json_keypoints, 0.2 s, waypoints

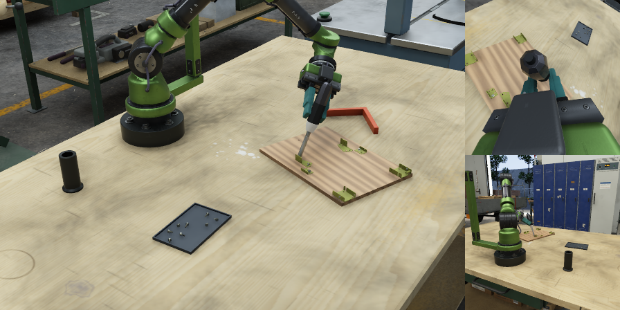R 417 131 874, 32 -77 -55, -74 -56 36, 28. Camera 1064 -1059 1503, -53 70 -48, 80 59 -2
{"arm": {"points": [378.8, 224.1, 940.4, 434.5, 144.8, 865.8, 399.2, 118.0, 883.2]}}

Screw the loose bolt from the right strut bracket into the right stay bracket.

{"arm": {"points": [379.8, 223.4, 943.4, 424.8, 136.8, 872.9, 410.0, 125.5, 880.2]}}
